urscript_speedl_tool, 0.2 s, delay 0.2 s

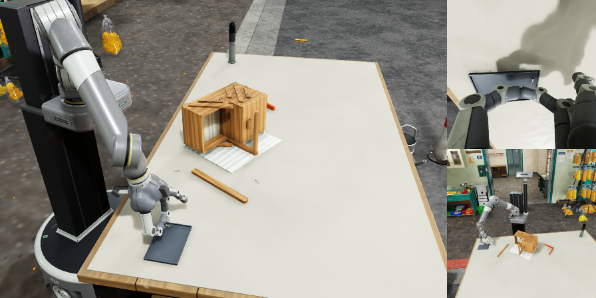R -177 819 846, 24 97 6, 25 -12 96, 0, tips 0 -13 158, 30 105 171, 0 8 159, -30 105 171. Base. Camera 855, 0 55 84, 100 0 0

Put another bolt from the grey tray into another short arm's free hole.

speedl(in_tool([-0.008, 0.057, -0.049, 0.02, 0.02, -0.03]), a=5)
rq_move(255)
set_thumb([0.000, 0.000, 0.000])
set_index([0.000, 0.012, -0.005])
set_middle([0.000, 0.000, 0.000])
set_ring([0.000, 0.005, -0.005])
set_base([0.000, 0.000, 0.00])
